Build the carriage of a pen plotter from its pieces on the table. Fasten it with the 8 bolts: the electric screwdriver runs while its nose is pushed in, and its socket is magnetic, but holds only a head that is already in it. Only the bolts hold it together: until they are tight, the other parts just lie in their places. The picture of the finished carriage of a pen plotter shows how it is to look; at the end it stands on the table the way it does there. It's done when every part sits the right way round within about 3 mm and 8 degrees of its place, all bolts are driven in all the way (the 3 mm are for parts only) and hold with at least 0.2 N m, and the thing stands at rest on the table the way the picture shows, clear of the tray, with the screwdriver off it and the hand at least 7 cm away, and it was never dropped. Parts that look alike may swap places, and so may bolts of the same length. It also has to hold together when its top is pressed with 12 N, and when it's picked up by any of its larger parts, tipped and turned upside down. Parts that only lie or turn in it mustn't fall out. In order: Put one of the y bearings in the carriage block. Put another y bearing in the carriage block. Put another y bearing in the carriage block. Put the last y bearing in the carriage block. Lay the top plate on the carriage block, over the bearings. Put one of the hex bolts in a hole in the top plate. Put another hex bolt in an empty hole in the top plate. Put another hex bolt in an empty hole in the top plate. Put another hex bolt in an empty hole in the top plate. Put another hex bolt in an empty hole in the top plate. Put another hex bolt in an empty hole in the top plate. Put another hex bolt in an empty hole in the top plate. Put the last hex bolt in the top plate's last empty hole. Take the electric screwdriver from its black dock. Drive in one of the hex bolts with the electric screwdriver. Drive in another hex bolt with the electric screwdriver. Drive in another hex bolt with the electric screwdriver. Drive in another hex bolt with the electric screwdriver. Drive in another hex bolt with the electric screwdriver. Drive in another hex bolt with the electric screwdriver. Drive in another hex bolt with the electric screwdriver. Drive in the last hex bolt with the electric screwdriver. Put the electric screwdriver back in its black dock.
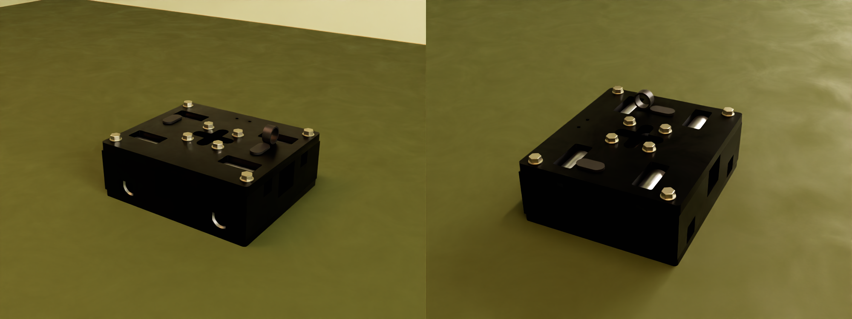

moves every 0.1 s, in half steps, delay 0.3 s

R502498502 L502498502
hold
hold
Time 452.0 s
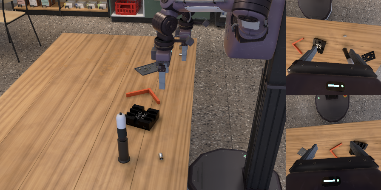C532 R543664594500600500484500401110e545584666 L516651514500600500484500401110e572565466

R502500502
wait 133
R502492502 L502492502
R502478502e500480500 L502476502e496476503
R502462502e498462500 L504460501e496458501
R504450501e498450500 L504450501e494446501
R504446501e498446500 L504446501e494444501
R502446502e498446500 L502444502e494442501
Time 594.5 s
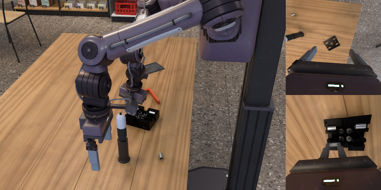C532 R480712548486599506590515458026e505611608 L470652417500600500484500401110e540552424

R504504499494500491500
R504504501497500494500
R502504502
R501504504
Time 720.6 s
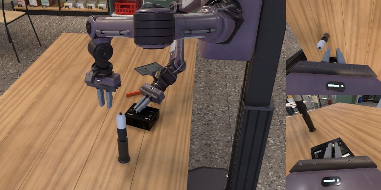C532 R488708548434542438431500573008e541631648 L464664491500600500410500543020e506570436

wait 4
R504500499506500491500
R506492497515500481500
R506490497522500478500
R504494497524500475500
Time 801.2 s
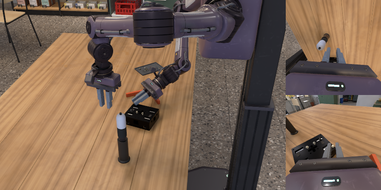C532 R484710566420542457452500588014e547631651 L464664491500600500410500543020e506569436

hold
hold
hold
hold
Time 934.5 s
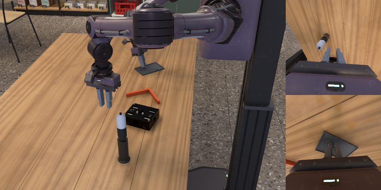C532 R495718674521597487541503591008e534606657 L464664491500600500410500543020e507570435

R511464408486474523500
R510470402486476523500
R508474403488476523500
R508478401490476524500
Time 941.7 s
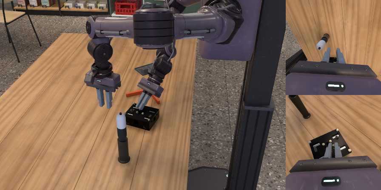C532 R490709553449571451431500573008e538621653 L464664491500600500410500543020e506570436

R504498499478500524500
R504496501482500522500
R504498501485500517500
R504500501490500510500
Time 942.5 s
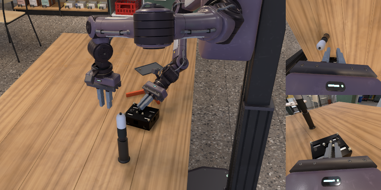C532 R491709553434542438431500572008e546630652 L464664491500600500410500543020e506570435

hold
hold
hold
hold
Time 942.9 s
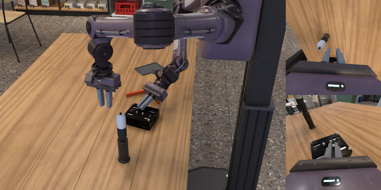C532 R491710553434542438431500572008e546630652 L464664491500600500410500543020e506570435

hold
hold
R502500500500500500514
R502502500500500500506
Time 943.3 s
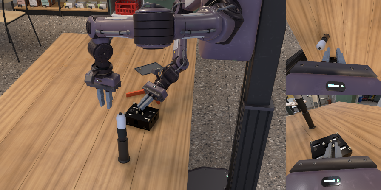C532 R491710553434542438431500573008e546630652 L464664491500600500410500543020e506570435

hold
hold
hold
hold
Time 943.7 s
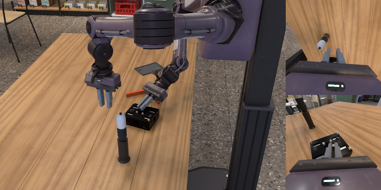C532 R491710553434542438431500573008e546630652 L464664491500600500410500543020e506570435

hold
hold
hold
hold
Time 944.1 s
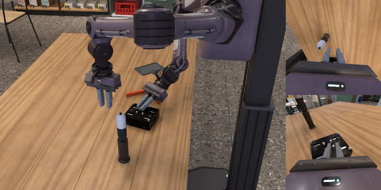C532 R491710553434542438431500573014e546630652 L464664491500600500410500543020e506570435

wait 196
R502496502
R504492501
R507488505e495490505
R510480512
R514470520502500500500
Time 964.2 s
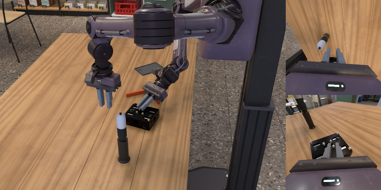C532 R491710553434542438431500573014e546630652 L464664491500600500410500543020e506570435

R518462529510498498500
R514458542518498497500
R507460560526496495500e540438550
R502466575529494495500
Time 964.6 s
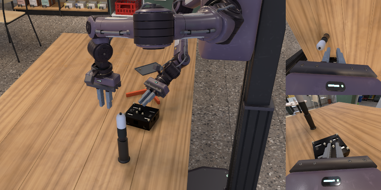C532 R494705557435544438431499572014e547626655 L464664491500600500410500543020e506570435

R498476586531492492500
R495484593531490490500
R495494594531490490500
R496498596529490491500
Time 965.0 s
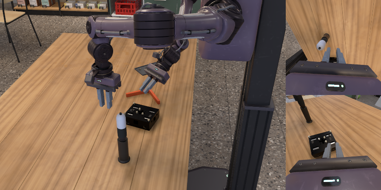C532 R495697571439558446428488569014e555613665 L464664491500600500410500543020e506570435

R494500597529490491500
R494502597530490488500
R496504598530488488500
R498506598528488489500
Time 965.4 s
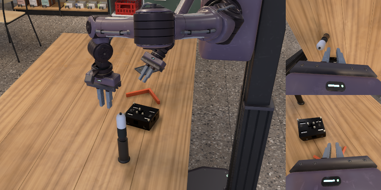C532 R493695592447573457422478559014e566600671 L464664491500600500410500543020e506570435

R496506598528488487500
R494508597530488484500
R491512595530488484500
R493514595530486484500e467492498
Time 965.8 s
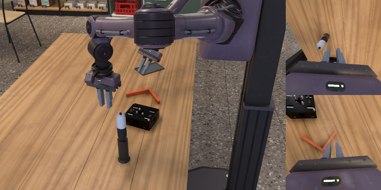C532 R492696614457585470415474546014e572594673 L464664491500600500410500543020e506570435

R495516594531486482500
R497518592531486482500
R500520589531486480500
R500522589531484478500
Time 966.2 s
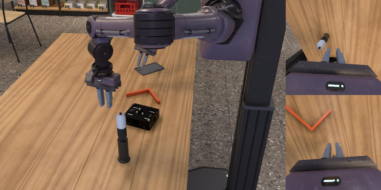C532 R491699633468594484409475534014e570593672 L464664491500600500410500543020e506570435

R500526586531484478500
R500530579531486478500
R502534565527486479500
R503532546521488482500
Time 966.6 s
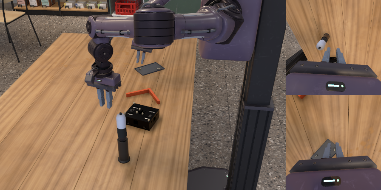C532 R490704656486599507402485516014e560593671 L464664491500600500410500543020e506570435

R503524526516492487500e449510477
R504514509509496492500
R502506502
hold
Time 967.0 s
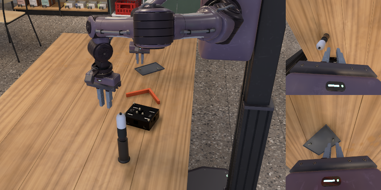C532 R490711670499597523400498505014e548595667 L464664491500600500410500543020e507570435

hold
hold
hold
hold
hold
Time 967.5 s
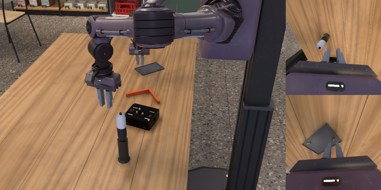C532 R490713670501597526400500504014e544596665 L464664491500600500410500543020e506570435

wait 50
R502500500498502500500
R502506500490510502500
R502514500480518504503
R502524500470524504500
R502530500468524504500
R502530500478516504500
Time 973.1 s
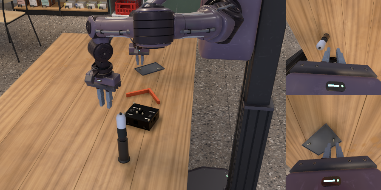C532 R490714670501597522400500507014e544596665 L464664491500600500410500543020e506570435

R502524498488508502495
R499512496494504501500
R500504498498502502483
hold
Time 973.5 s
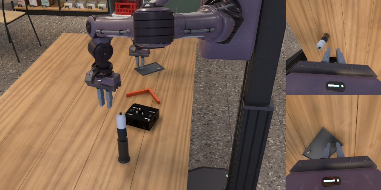C532 R490720670501600502403500523017e545600665 L464664491500600500410500543020e506570435

hold
hold
hold
hold
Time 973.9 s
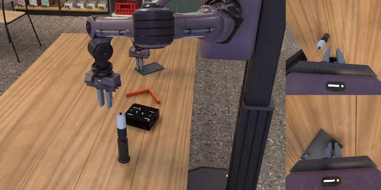C532 R490722670500600500403500525008e545601665 L464664491500600500410500543020e506570435

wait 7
R506500499
R508498501
R510498500
R508500501
hold
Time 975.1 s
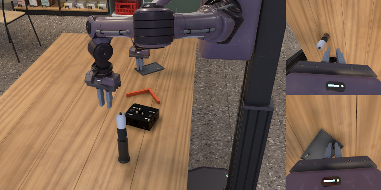C532 R490722670500600500403500524008e545601665 L464664491500600500410500543020e506570435

hold
hold
hold
hold
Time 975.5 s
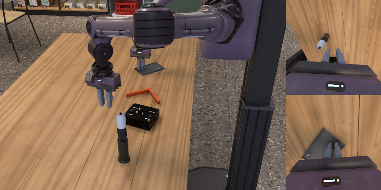C532 R491722670500600500403500524008e546601665 L464664491500600500410500543020e506570435

hold
hold
R502500500500500500514
R502500500500500500506
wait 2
R502496498
R502496498
hold
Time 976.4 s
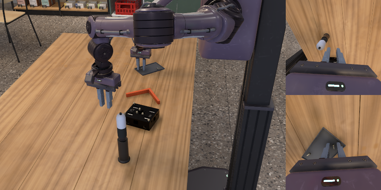C532 R492722671500600500403500524022e546601665 L464664491500600500410500543020e506570435

R502494498502500500500
R502486498506500499500
R500474500515500495500
R500460500529500493500
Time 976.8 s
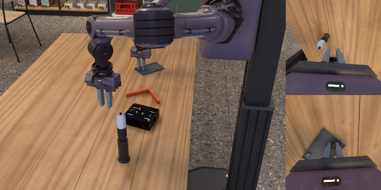C532 R492722670500600500403500525014e546601665 L464664491500600500410500543020e506570435

R500458500531500492500
R502468500527500493500
R502482500518500497500
R502492498
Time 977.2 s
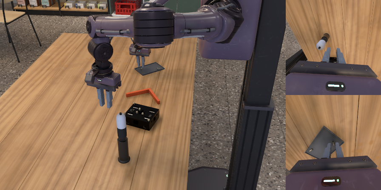C532 R491716671504599515403500524014e545599665 L464664491500600500410500543020e506570435

hold
hold
R502498500
hold
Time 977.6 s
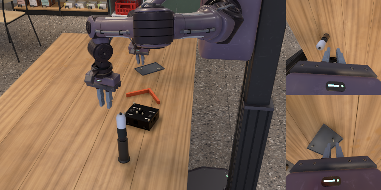C532 R492713671506597525403500525014e543597664 L464664491500600500410500543020e506570435

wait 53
R502502500
R502510498500498500500
R502520498500496500503
R504530497500496500500
R504534497500496500500
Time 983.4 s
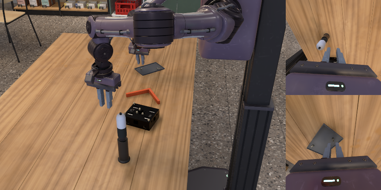C532 R492713671506597525403500525014e543597664 L464664491500600500410500543020e506570435

R502528500500496500500
R500520500500498500503
R502510498500500500496
R502502498
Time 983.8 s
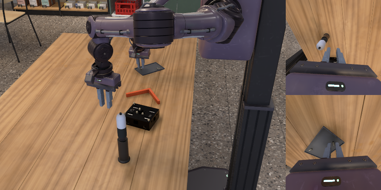C532 R492719670506597525402500522015e541600663 L464664491500600500410500543020e506570435

R502500500
R502500500500500500483
hold
hold
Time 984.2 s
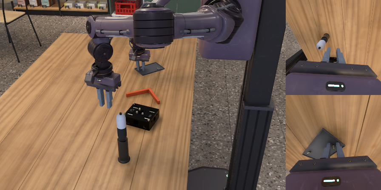C532 R491722670506597525402500521017e540602662 L464664491500600500410500543020e506570435

hold
hold
hold
hold
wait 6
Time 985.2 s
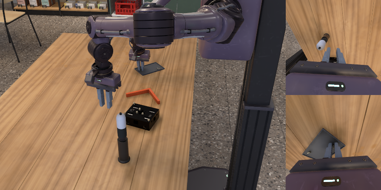C532 R492722670506597525402500521008e540602662 L464664491500600500410500543020e506570435

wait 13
R502496500
R502490500
R502476491499502504500
R505460481493504507500
R509452462490508510500
R509452441484512515500
R510456423483512517500
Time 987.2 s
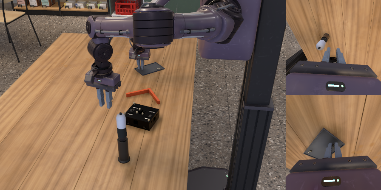C532 R492719669504597524402499522008e541601663 L464664491500600500410500543020e506570435

R512460412481512516500
R517468407481512516500
R519476405481512516500e528492509
R519480405480512514500
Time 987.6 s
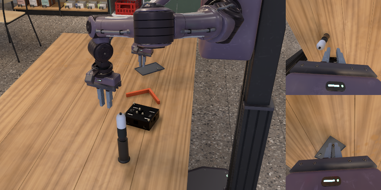C532 R493709655494599513405491530008e552596668 L464664491500600500410500543020e506570435

R517480405480512512500
R517482405480512512500
R517484405480512514500
R517486403480512512500
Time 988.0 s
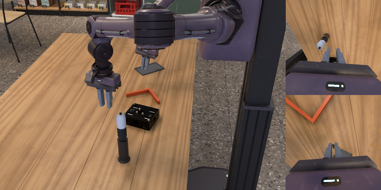C532 R497704634484599499410486541008e560594671 L464664491500600500410500543020e507571435

R518488401480510512500
R516488401480510512500
R514488402479510510500
R512492402477510510500e474516491
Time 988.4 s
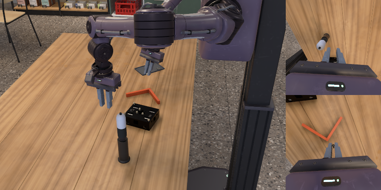C532 R500700613474596486416484552008e562595671 L464664491500600500410500543020e507570435

R512496402477510510500
R513498404477510510500
R513500404477510510500
R509504407477510510500
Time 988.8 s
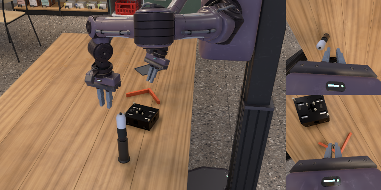C532 R503699591465590474421487560008e559599670 L464664491500600500410500543020e506570435

R506508411475510509500
R498514423477508508500
R494520434479508508500e468546469
R494518454485506507500
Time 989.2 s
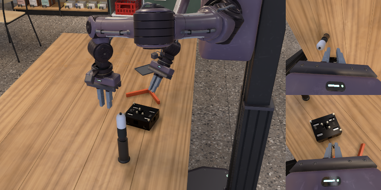C532 R505699570457582462427493568008e552607666 L464664491500600500410500543020e506570435

R495514474491502504500
R498508490
R500502498498500502500
hold
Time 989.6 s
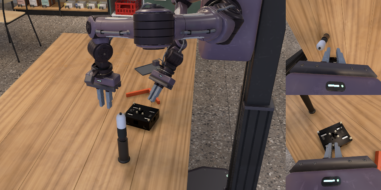C532 R504703557451574454431499573008e546617660 L464664491500600500410500543020e506570435

hold
hold
hold
hold
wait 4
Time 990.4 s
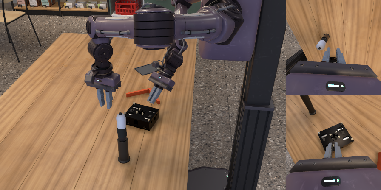C532 R503704556450573453431500572008e546619659 L464664491500600500410500543020e506570435

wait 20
R499500496
R490502490
R482506481
R477510476
R478514478
R485514486
R495510493
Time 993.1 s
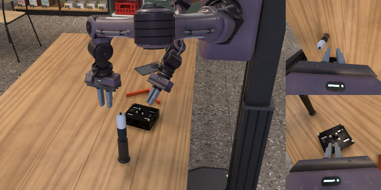C532 R501704555450573453431500572008e544620657 L464664491500600500410500543020e506570435

R500508498
R502506500
R502506500
R502504500
